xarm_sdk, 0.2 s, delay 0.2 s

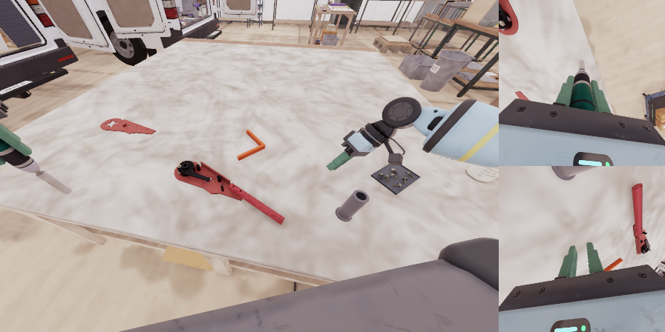R 507 -342 85, 3 50 -87, -33 82 47, 19. L 537 431 247, 0 0 -100, -53 85 0, 30. Base. Head -10 49. Camera 209 -14 490, 65 -11 -76, -18 -98 0
right.set_servo_cartesian([507.4, -341.6, 85.4, 151.7, 10.7, -164.0])
right.set_gripper_position(150)
left.set_servo_cartesian([537.4, 431.3, 246.6, 179.9, -0.2, -148.0])
left.set_gripper_position(234)
base.move(0.0, 0.0, 0.0)
head.move(-10.1, 49.1)

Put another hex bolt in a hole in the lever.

right.set_servo_cartesian([481.8, -433.1, 86.2, 161.7, 14.7, -141.8])
left.set_servo_cartesian([537.2, 431.2, 247.7, 179.8, -0.3, -148.0])
left.set_gripper_position(0)
